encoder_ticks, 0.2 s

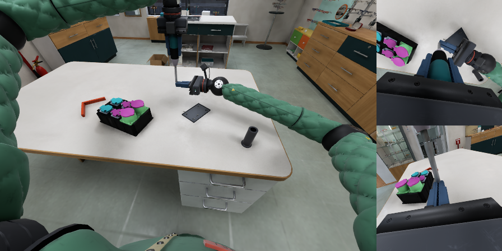R joints 66 33 -73 105 -66 19 -43, 780 136 172, 18 98 -10, 98 -18 0, 1. L joints 108 39 -91 98 105 -98 60, 781 145 323, 0 0 -100, 0 -100 0, 36. Torso joints 533. Base. Camera 145 10 533, 69 8 -72, 12 -99 0
2801,2428,1221,3239,1299,2262,1561,1,3281,2492,1007,3167,3242,936,2730,36,533,0,0,2048

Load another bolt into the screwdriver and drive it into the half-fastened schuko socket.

2801,2428,1220,3239,1299,2261,1562,16,3281,2492,1007,3167,3242,936,2730,30,533,0,0,2048
